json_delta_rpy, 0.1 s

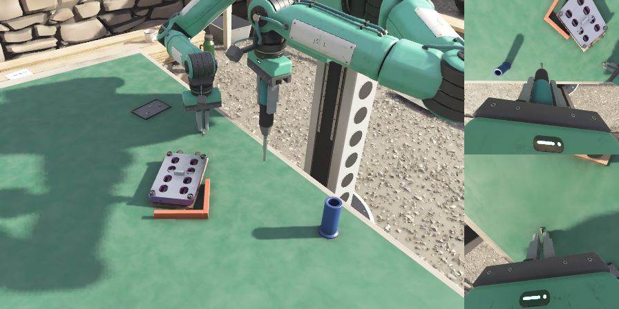R 385 -112 784, -1 0 -100, 94 -35 0, 9. L 420 231 1037, -1 0 -100, -16 -99 0, 34. Base. Camera 975 886 1527, -46 -66 -59, -82 57 0

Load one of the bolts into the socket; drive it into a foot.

{"right": {"position": {"x": 0.6, "y": 1.9, "z": -2.3}}, "left": {"grip": 0.22}}
